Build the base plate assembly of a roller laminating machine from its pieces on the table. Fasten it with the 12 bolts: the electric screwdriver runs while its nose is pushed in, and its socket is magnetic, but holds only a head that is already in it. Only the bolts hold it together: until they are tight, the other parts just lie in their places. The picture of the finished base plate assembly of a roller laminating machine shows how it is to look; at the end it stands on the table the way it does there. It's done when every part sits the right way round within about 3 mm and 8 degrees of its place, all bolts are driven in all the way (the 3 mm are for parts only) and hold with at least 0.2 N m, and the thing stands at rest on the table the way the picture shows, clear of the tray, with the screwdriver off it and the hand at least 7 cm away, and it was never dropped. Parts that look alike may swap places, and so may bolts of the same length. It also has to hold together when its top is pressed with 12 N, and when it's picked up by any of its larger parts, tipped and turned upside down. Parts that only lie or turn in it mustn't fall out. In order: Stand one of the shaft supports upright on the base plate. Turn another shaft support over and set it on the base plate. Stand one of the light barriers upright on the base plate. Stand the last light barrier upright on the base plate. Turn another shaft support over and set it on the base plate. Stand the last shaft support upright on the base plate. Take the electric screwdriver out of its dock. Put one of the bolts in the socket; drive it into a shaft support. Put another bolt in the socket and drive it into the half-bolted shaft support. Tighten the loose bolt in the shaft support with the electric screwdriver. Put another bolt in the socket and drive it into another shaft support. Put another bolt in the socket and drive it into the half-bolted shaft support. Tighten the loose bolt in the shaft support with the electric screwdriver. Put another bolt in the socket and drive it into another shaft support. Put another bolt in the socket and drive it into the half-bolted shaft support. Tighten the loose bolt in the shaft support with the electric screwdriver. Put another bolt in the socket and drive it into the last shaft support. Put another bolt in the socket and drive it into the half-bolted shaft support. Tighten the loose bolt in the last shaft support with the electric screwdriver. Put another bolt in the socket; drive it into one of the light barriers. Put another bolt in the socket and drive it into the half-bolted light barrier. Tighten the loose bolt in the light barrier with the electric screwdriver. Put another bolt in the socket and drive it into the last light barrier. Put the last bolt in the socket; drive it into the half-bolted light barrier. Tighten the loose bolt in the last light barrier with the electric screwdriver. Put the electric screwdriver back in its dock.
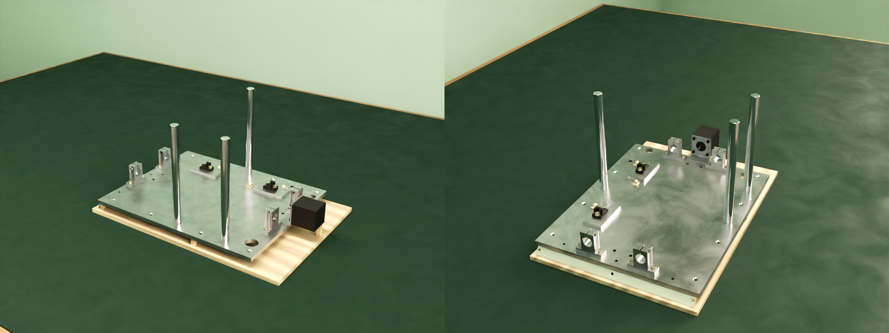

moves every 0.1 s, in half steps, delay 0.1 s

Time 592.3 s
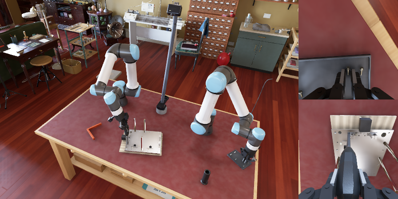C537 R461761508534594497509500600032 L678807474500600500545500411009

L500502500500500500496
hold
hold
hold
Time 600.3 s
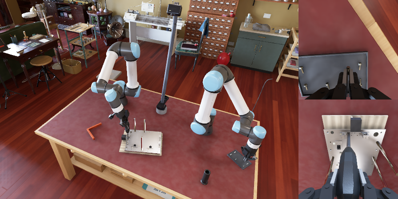C537 R462761514534594497510500600032 L677802473500600500545500411002

hold
hold
hold
hold
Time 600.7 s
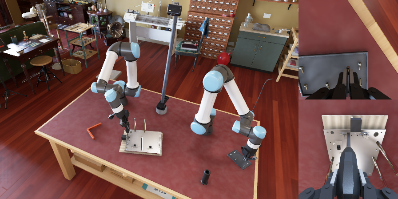C537 R462761514534594497510500600032 L677802473500600500545500411002

R500510500
hold
hold
hold
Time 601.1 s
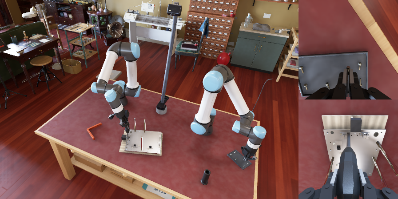C537 R462761514534594497510500600032 L677802473500600500545500411002

hold
hold
hold
hold
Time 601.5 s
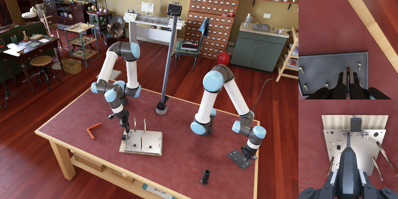C537 R462761514534594497510500600032 L677802473500600500545500411002

hold
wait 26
R501508502 L498498501
R501504502 L496494500501498502500
R500496500 L488488503502494506500
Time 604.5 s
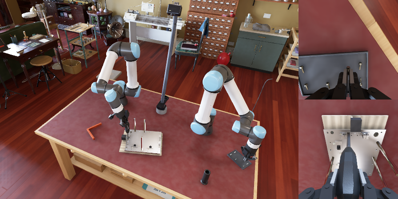C537 R462761514534594496510500600032 L677802474500600500545500411002

R500488500 L476484505504492511500
R500480500 L463476509509488516500
R500468500 L449472512512484519500
R504460500 L441470515515482522500
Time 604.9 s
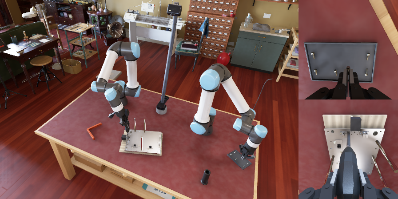C537 R462758514534594496510500600032 L671798475491599504552509415002

R513460499 L439470514518480523500
R530460499 L435472515520480522500
R548462500 L435474515523480521500
R565462500501500502500 L435476515525480518500
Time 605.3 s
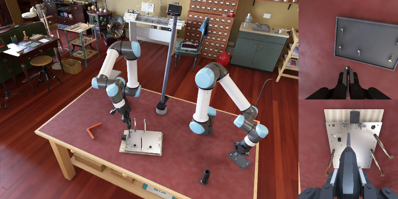C537 R467749514533594497510500600032 L657792478474596514561527426002

R579462498 L435476515526482516500
R590464498 L433478516528482515500
R594466499 L434480518529482514500
R594470499500500500500 L434482518530484511500
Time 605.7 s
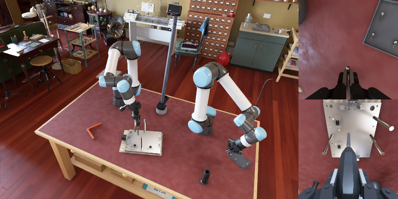C537 R485741514532595497510500600032 L643787482462588527567547442002

R594474499 L431484517532484509500
R594474499 L433484516533484506500
R594476499 L433486516535486505500
R596478498 L433488516534486504500
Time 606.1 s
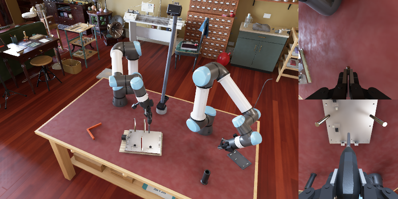C537 R506736514531595497510500600032 L628783486453578542570561463002

R596482498 L434490518532488500500
R599482499499500496500 L433490516534488499500
R597484500 L433492516535488497500
R585486498 L434492518533490495500
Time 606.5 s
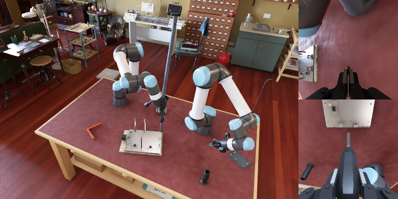C537 R528732514532595497510500599032 L613781489450566555573567486002

R576490497 L431494517535490495500
R559492498 L433494516534490493500
R537494500 L433496516533492491500
R518496501 L433498516532494489500
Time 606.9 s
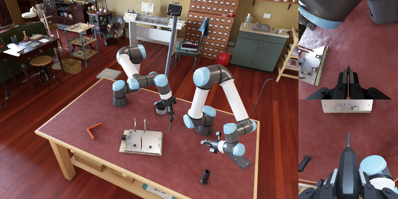C537 R543730513532595497510500599032 L598780493449554567577563508002

R506498500499500498500 L433500516532494489500
L433500516532494487500
R500498500 L435500515531494485500
R500498500 L435500515531494485500
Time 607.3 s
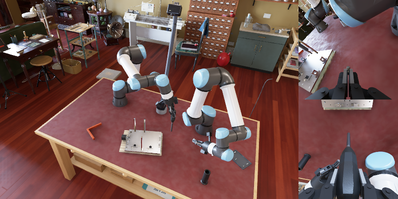C537 R544730513533594496510500599032 L583780497451542577582551525002

L433502516533496485500
L433504516530496484500
L433506516529498482500
L435506515529498482500
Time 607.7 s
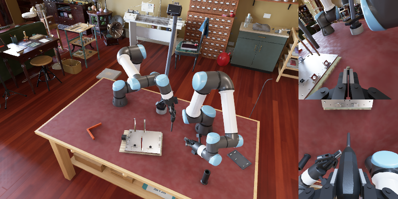C537 R544730513533594496510500599032 L569780500454529584587533537002

L434506514529498480500
L437506515527500481500
L440506518525500481500
L452502519520498485500
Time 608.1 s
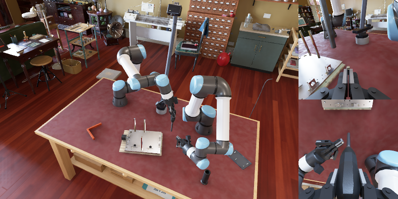C537 R544730513533594496510500599032 L554781504458518589591511541002

L460498523513498490500
L471494525509500494500
L481490523
L490492519
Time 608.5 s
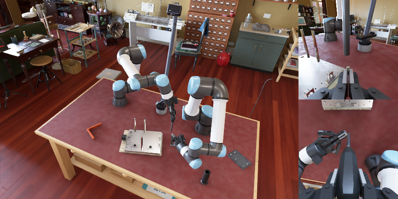C537 R544730513533594496510500599032 L546781509459512590591500541002

L494494513
L496496506
hold
hold
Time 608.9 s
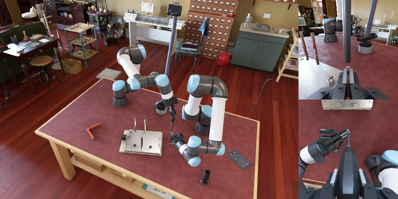C537 R544730513533594496510500599032 L545779512459512590591500542002

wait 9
L500498500
L500494500
L500490500
L499488498
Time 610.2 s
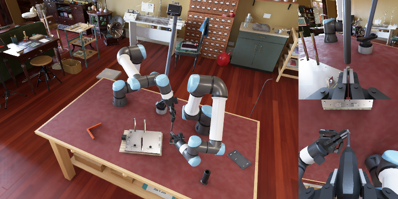C537 R544730513533594496510500599032 L545779511459512590591501542002

L499490498
L500492500
L500492500
L500490500
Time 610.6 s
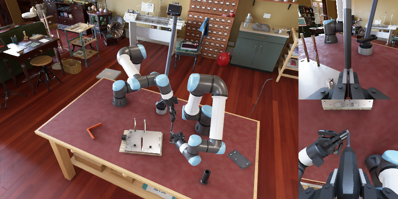C537 R544730513533594496510500599032 L545777511459512590591501542002

L500488500
L501488502
L500490500
L500494500
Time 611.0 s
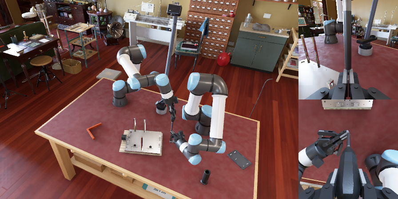C537 R544729514534594496510500600032 L545775511459513590591501542002

L500498500
L500504500
L500508500
hold
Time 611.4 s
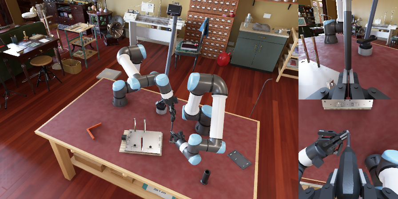C537 R544729513534594496510500600032 L545775511459513590591500542002

hold
hold
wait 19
L500500500500500500504
hold
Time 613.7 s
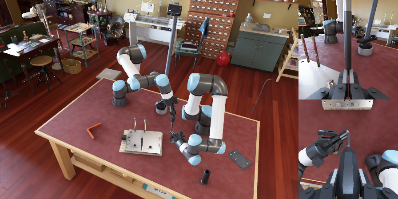C537 R544730513533594496510500599032 L545776511459512590591500542002

hold
hold
hold
L501500497
L505500491
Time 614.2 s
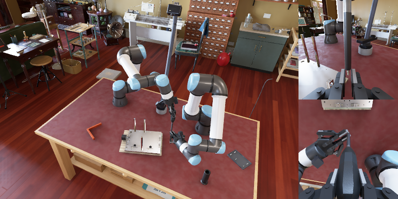C537 R544730513533594496510500599032 L545776511459513590591500542010

L508502484
R498498501 L513504478
R488498503 L520504475495500504500
R476500505 L531504475490500508500
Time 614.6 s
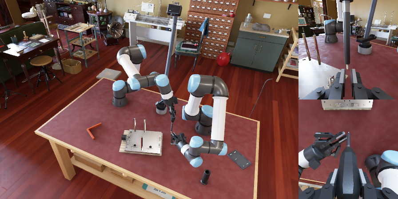C537 R544730514533594496510500600032 L547776507458513590591501542010

R457502511 L542504476484498513500
R438504517 L549506482479498517500
R419504520 L554506485473500519500
R408508522501500502500 L559506487471502520500
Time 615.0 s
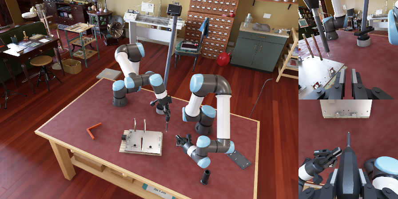C537 R533731516534594496510500599032 L557777503455520587589517542010

R404512524 L559506487471502518500
R404512524 L559508487471502518500
R401514523 L561508486468502517500
R403516522 L561508486468504517500
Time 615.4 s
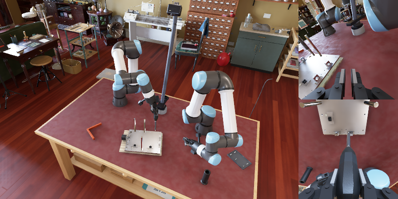C537 R512734522534594496510500599032 L571779499452532582585538535010

R406516523 L559508487467504515500
R404518524 L559508487467506513500
R404522524 L559510487467506513500
R408524522 L559510485468506511500
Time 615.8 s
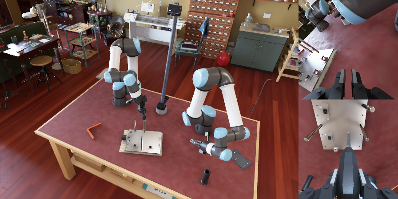C537 R490738527534594496510501599032 L584781496450545574580555521010

R409524521 L559510485467508509500
R411528521500500500500 L560510484465510510500
R425532517 L561512486464510508500
R445532514 L559512487465510505500
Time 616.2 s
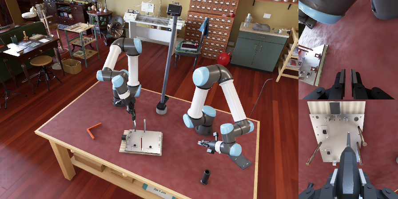C537 R471745531534594496510501599032 L597783493449558563576565502010

R463532509 L560512484465510503500
R480530504 L559512485467510503500
R492528501 L559512485466512501500
R498522501 L560514484465514499500
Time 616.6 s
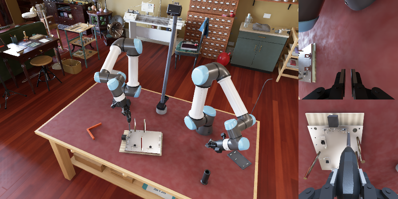C537 R464752533534594496510500599032 L611786490450571550573565480010

R500514500 L563514485466514496500
R500508500 L560514484467514494500
L559514485468516491500
L560516484468516489500
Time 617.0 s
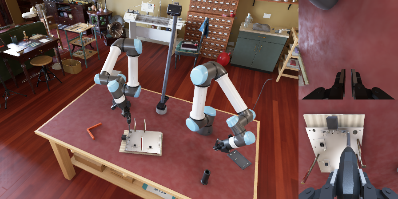C537 R464755533534594496510500599032 L625789486457583536571556457010

L562516483470516489500
L560516484471518486500
L560516484472518483500
L561518486473518481500
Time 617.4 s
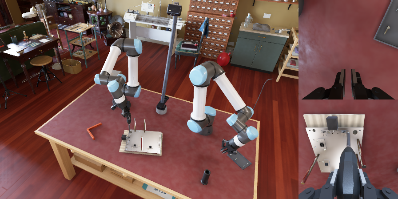C537 R464755533534594496510500599032 L638792483468592521568538437010

L560518484477518479500
L560518484478518477500
L559520485479518476500
L555522486484518476500
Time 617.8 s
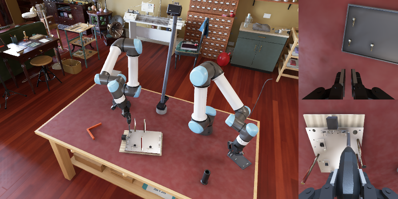C537 R464755533534594496510500599032 L652796480484598508562516423010

L545524488487514479500
L535524490491510482500
L519524494493508488500
L509522496
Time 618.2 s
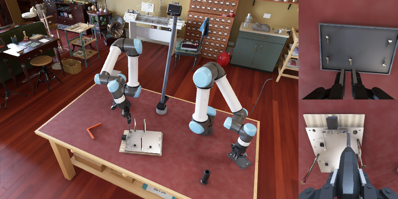C537 R464755533534594496510500599032 L661801478498600501556502417010

L504516499
L500510500499500498500
hold
hold
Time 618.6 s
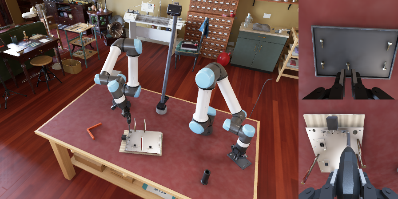C537 R464755533534594496510500599032 L662804477500600500555500416010

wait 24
R499500498
R500500496
R500502496
R499502496
